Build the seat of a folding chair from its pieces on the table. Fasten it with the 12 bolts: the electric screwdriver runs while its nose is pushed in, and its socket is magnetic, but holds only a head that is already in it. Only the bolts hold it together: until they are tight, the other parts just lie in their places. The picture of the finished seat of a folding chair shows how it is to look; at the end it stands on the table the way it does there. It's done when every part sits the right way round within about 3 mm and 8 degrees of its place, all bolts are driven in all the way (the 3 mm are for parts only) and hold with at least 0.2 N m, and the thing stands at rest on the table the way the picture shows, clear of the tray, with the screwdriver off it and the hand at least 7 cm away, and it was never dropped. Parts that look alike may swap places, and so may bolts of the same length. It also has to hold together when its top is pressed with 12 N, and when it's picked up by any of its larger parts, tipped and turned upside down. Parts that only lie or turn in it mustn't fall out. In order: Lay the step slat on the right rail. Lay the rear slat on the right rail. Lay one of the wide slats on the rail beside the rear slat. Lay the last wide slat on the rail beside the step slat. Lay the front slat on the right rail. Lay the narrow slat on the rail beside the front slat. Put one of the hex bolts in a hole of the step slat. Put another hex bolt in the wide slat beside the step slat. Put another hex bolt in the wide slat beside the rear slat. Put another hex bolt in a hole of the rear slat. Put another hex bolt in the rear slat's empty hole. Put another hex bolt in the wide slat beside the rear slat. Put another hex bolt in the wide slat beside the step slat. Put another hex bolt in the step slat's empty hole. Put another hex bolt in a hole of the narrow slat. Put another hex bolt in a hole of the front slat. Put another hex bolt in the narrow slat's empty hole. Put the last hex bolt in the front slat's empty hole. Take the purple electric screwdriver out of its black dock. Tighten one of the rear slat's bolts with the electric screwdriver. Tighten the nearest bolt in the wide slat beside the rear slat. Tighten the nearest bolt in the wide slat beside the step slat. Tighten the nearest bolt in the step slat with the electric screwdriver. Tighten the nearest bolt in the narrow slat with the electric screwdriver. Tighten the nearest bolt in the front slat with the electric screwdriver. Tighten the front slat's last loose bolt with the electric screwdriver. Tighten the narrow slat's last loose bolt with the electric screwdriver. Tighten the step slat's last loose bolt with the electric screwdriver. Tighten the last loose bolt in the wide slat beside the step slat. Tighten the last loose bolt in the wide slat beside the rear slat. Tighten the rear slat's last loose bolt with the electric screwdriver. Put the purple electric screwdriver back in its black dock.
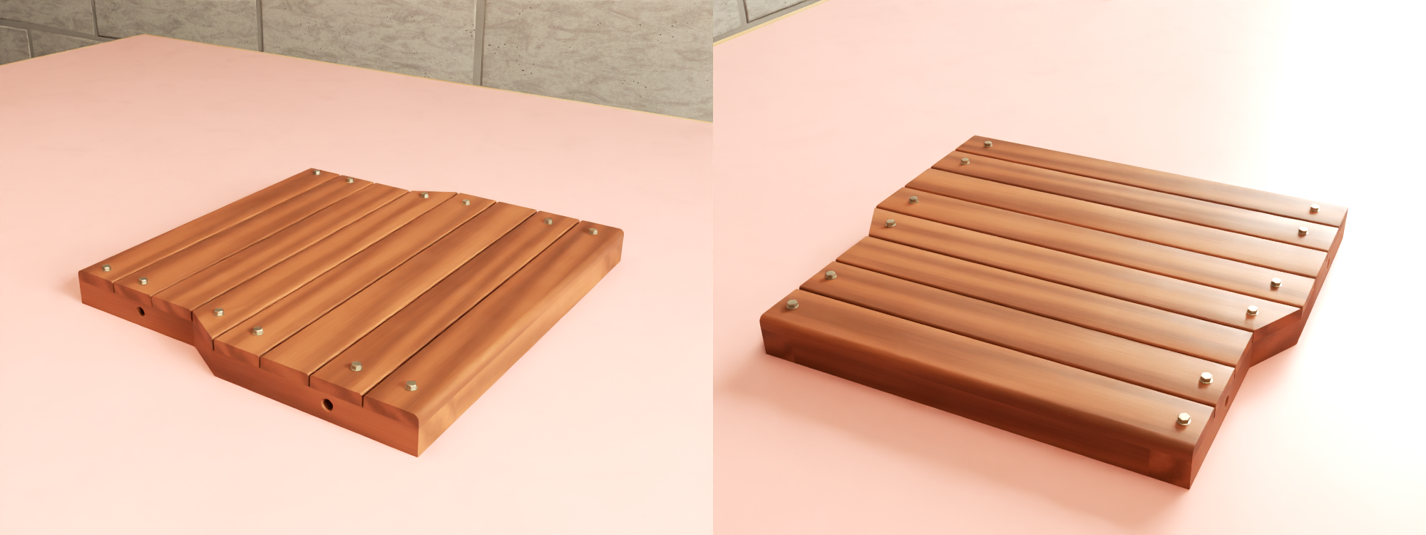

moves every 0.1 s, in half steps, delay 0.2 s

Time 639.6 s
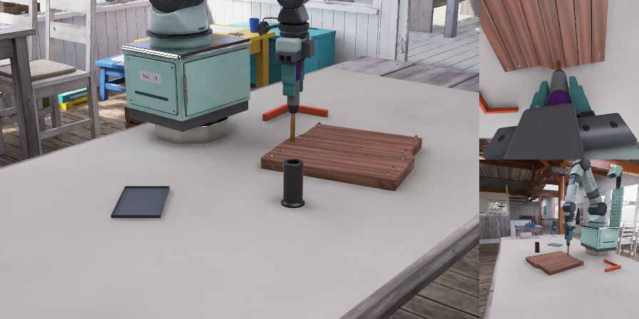C520 R531606658500600500453500412035e506470669

hold
hold
hold
hold
